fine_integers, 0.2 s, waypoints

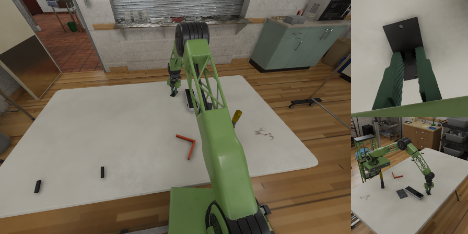R 976 242 2, 1 1 -100, -39 -92 -1, 20. Base. Head 2 48. Camera 19 197 746, 67 2 -74, 3 -100 0
97610,24157,200,-30725,6208,-66,1955,0,0,0,336,8361

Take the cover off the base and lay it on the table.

97612,24151,238,-30705,6200,-57,1872,-5,22,2,341,8361
